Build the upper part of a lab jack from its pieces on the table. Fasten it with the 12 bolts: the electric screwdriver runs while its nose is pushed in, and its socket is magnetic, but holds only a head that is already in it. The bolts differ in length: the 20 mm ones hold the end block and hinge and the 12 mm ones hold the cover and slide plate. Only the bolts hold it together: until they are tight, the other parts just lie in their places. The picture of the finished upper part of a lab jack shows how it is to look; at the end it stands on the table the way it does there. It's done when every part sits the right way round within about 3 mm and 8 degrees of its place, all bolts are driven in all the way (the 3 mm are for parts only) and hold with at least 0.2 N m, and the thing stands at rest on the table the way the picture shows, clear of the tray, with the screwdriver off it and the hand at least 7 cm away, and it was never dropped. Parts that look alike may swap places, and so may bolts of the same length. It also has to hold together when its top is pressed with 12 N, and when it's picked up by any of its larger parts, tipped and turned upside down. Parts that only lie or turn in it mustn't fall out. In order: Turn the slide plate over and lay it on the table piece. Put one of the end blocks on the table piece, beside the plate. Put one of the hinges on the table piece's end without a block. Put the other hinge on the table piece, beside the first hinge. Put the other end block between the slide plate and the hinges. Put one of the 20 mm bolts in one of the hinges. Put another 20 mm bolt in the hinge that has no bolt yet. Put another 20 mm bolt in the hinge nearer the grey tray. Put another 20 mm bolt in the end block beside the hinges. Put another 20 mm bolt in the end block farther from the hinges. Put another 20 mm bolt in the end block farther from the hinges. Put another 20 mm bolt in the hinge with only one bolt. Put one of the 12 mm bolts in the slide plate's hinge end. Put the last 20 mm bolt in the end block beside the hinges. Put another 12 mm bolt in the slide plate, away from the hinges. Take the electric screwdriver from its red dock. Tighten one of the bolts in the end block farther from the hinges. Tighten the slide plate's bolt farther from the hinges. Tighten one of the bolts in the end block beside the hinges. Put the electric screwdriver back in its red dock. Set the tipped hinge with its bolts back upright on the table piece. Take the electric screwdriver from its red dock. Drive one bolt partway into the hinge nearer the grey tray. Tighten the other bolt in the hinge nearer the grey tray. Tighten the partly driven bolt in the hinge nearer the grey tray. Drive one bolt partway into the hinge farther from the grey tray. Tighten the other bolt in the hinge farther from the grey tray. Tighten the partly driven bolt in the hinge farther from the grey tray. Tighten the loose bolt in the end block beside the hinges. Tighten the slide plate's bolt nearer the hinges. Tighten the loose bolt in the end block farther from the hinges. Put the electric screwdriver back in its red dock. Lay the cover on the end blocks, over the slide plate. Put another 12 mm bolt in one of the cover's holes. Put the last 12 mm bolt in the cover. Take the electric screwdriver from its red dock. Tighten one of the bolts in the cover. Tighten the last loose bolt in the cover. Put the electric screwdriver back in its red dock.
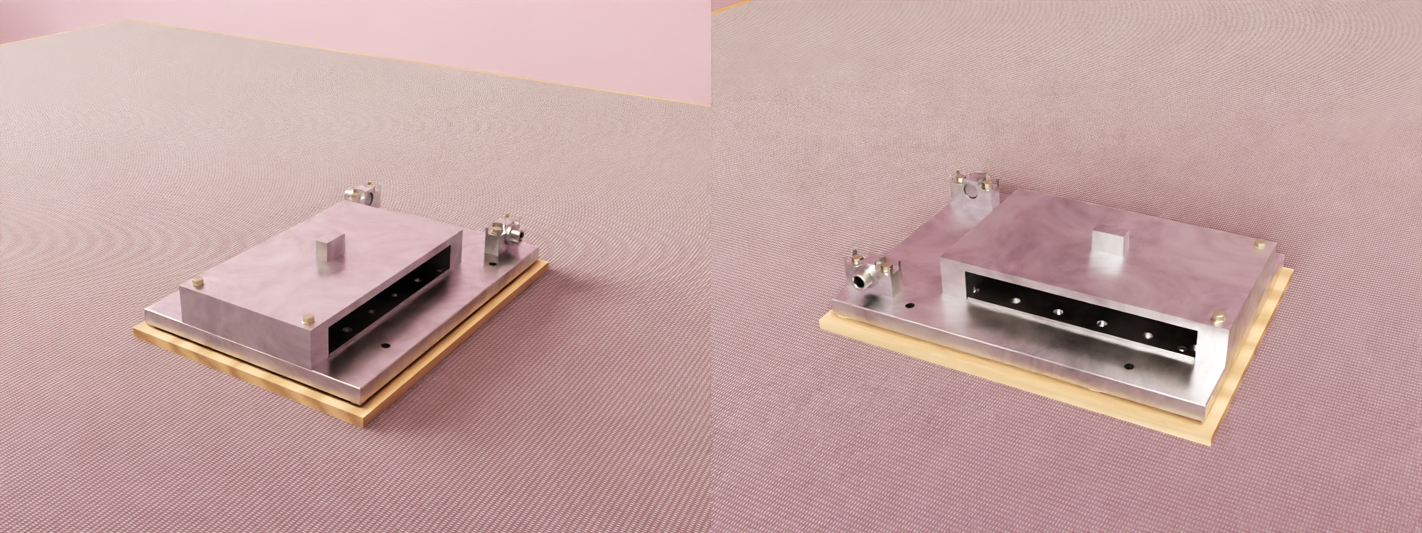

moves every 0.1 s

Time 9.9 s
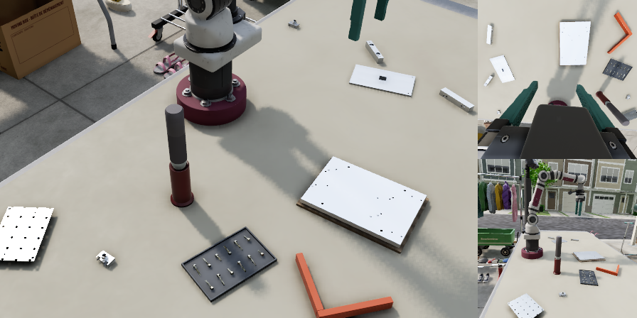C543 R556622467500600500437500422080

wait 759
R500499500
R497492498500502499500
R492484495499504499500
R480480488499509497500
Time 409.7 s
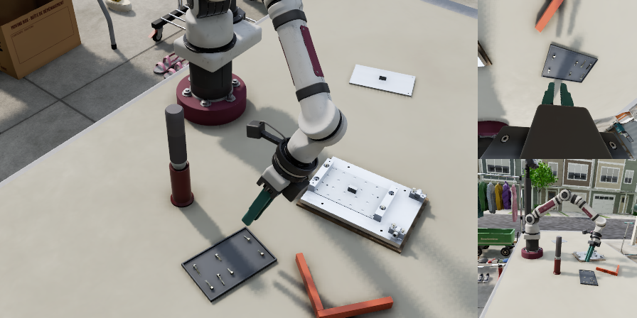C543 R504685406464593503437478425012

R471512466494518478500
R471516467494517478500
R475524472494515481500
R481529478495513485500
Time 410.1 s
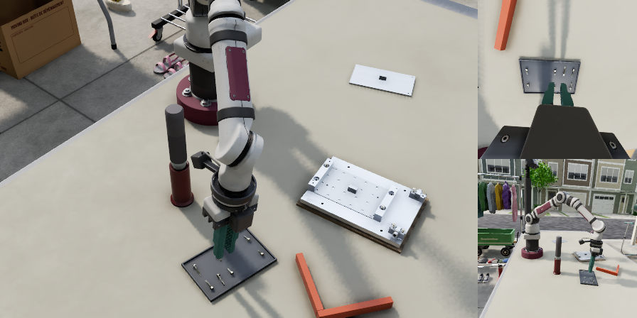C543 R493693393493600502417495444012

R488528486497508490500
R495522494498504495500
R500513499
hold
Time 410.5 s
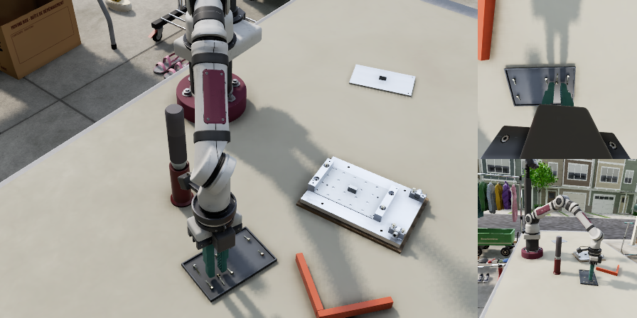C543 R491701391500600500414500449012

R500501500
hold
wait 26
R500501500
R501504501
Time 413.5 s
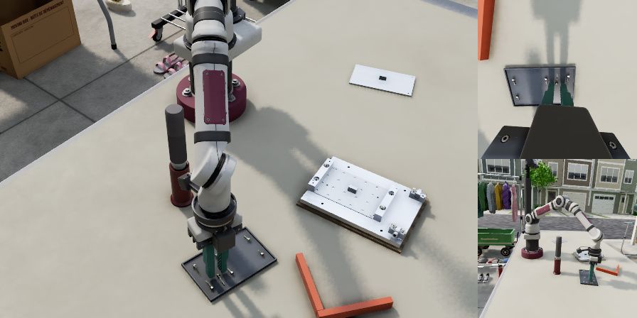C543 R491701391499600500414499449012

R501506501500499500500
R500506501
R500505501
hold
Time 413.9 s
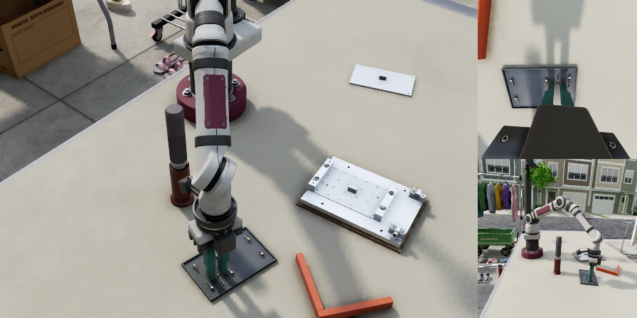C543 R491704391499600500414499448012

hold
R500500499500500500488
hold
R500500500
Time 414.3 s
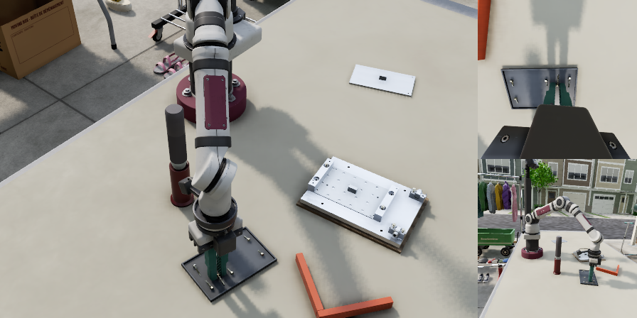C543 R491704391499600500414499448007

hold
hold
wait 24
R500498500
R500492500
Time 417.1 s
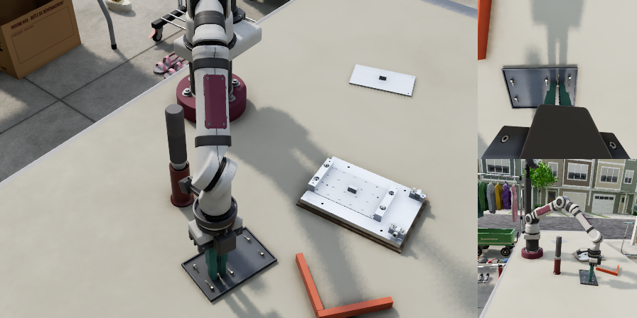C543 R491703391499600500414499448006

R501485501
R502474503502501500500
R505467506505503499500
R513467515513508499500
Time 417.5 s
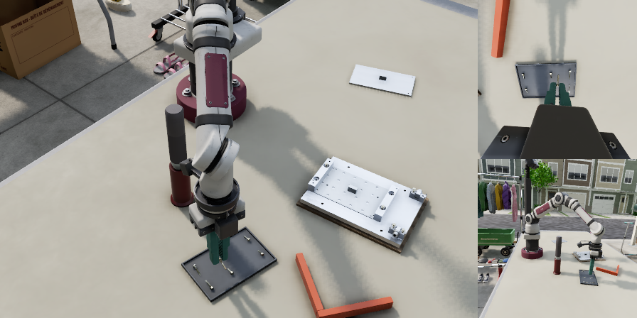C543 R492693392500600502413501450006

R522471524521513499500
R527477530525515498500
R528483532526516498500
R529488532527517498500
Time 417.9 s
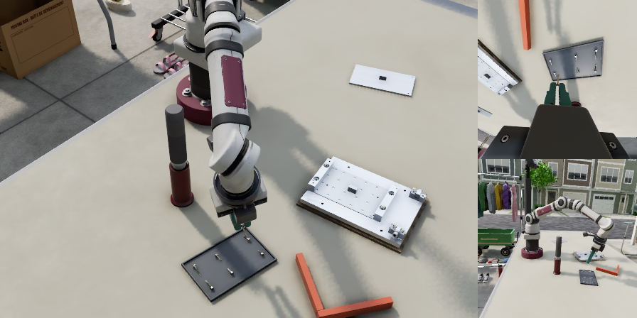C543 R503682405506593536405516474006

R529491531527517498500
R529493531527517497500
R529494531527517497500
R529496532527517497500
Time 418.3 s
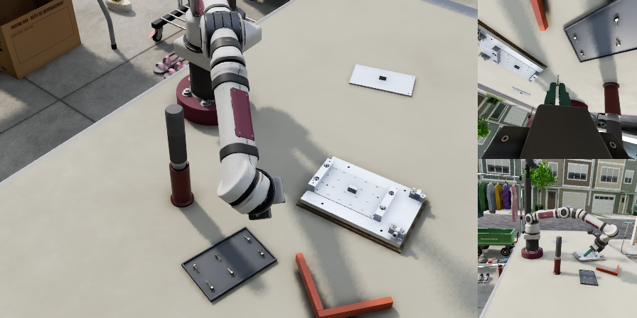C543 R515679418520573565403523505006

R529497532527517498500
R530499533527517498500
R530502532527516497500
R529503532526517497500
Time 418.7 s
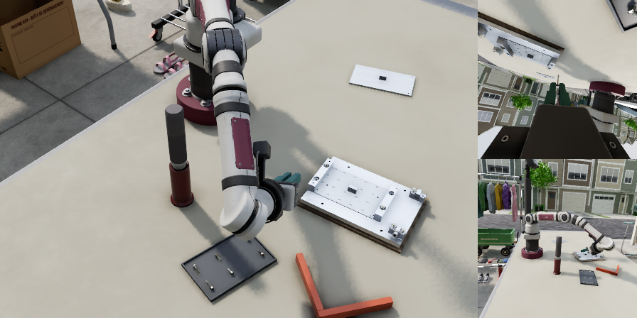C543 R527679432539545581408518535006

R528504531526517498500
R528506531526517499500
R526510529525516498500
R519515521518512499500
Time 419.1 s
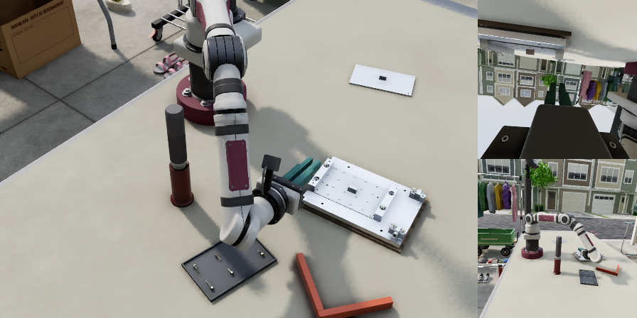C543 R538682444558515580419502559006

R512518513511507499500
R506517506505503500500
R502513502
R500507500
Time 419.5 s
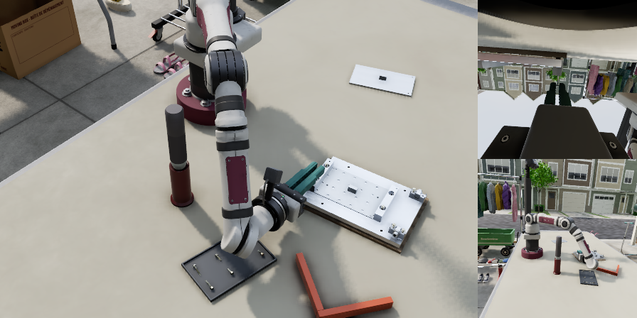C543 R541688446561509579421498562006

hold
hold
R500500500
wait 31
R500502499
R500503498
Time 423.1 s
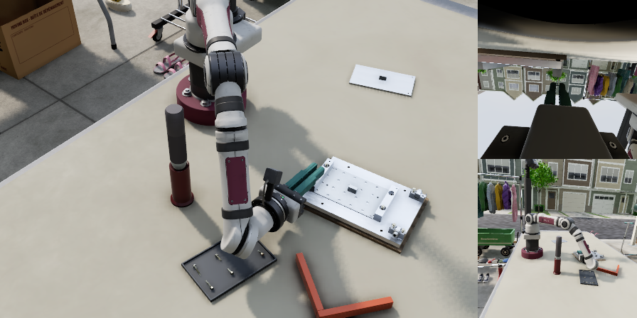C543 R541688446561510578421499562006

R500503499
R500502499
R500502500
R500502500
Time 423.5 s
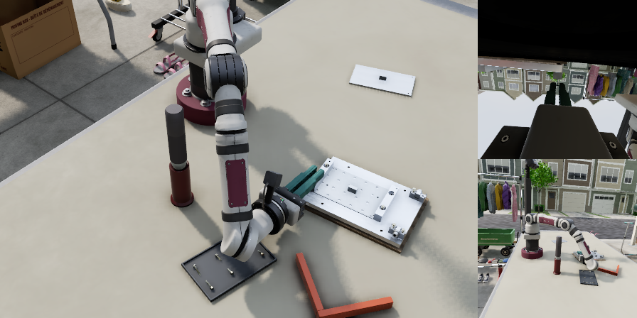C543 R541689446561509578421499562006

R500503500
R499504500
R500499500
R500497499
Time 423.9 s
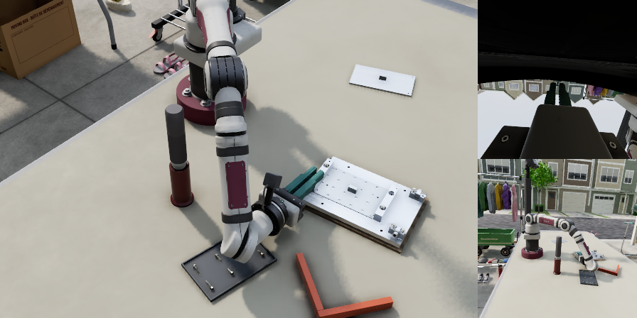C543 R541690446561509578421499562006

hold
hold
hold
hold
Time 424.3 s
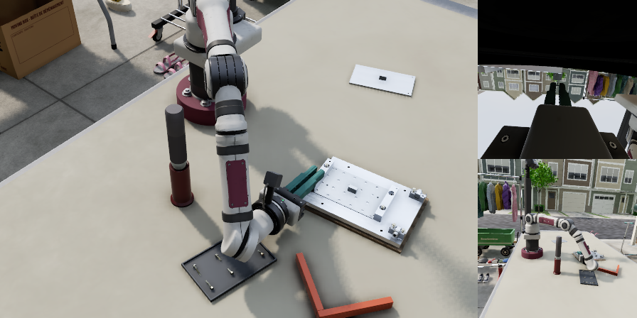C543 R541690446561509578421499562006

hold
hold
hold
hold
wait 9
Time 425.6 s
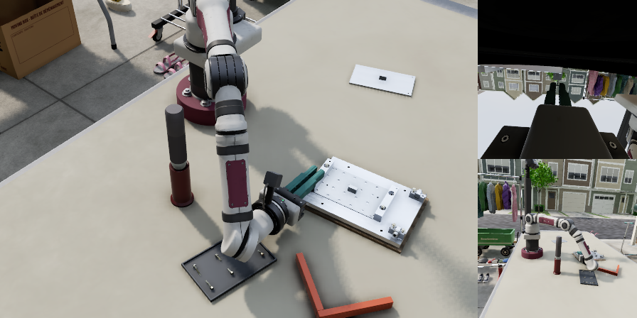C543 R541690446561509578421499562006

R499500499500499500500
R499500499501499500500
R500502499
R500504500
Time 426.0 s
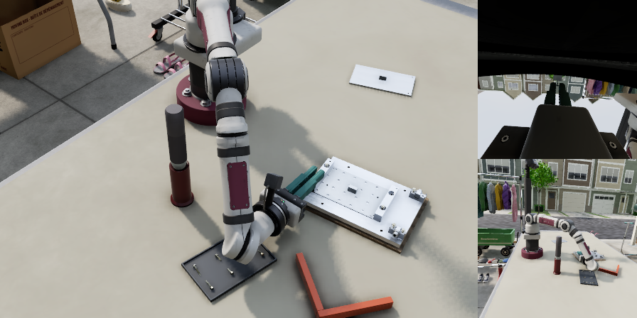C543 R541690446561508579421498561006

R500504500
R500504499
R500504499
R500504499
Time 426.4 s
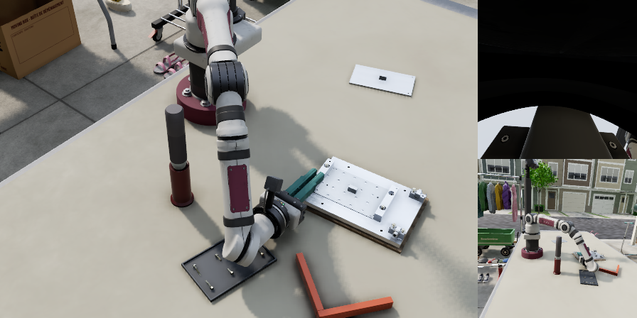C543 R541691446561508579421498561006

hold
hold
hold
hold
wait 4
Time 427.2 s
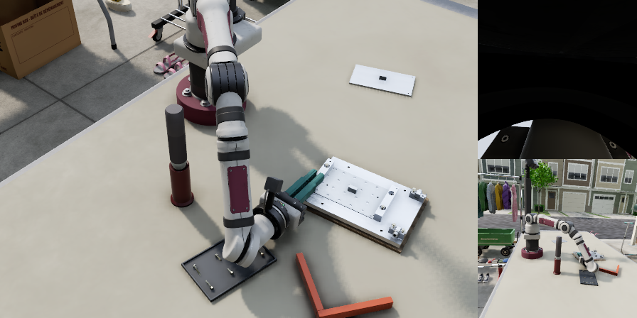C543 R541692446561508579421498561006

hold
hold
hold
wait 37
R499500500500500500514
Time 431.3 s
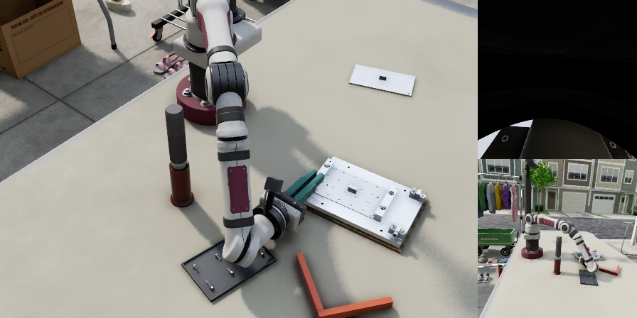C543 R541692446561508579421498561006

R499500500500500500506
hold
hold
hold
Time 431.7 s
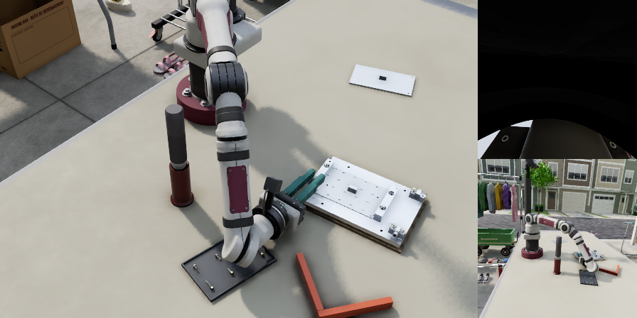C543 R541692446561508579421498561012

hold
R500499500
R500494500
R499487499499499500500
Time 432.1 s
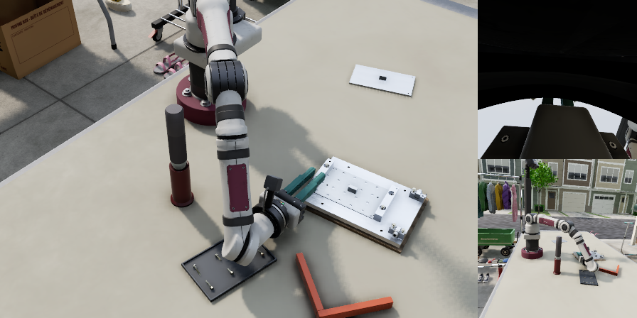C543 R541691446561508579421498561012

R491482493493495500500
R482481486487491500500
R473485479481488500500
R468489474477485501494
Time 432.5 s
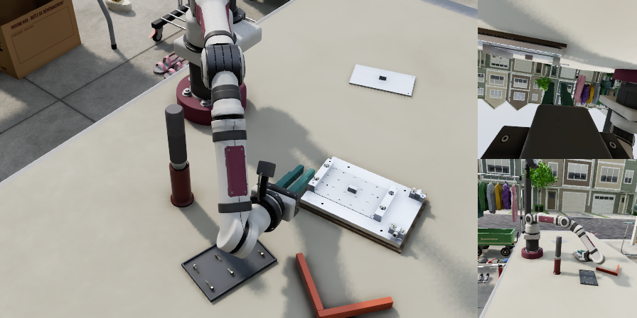C543 R534684440552522582415508552012

R466492471475483501500
R465495471474483501500
R465498472474483501500
R465499472474483501500
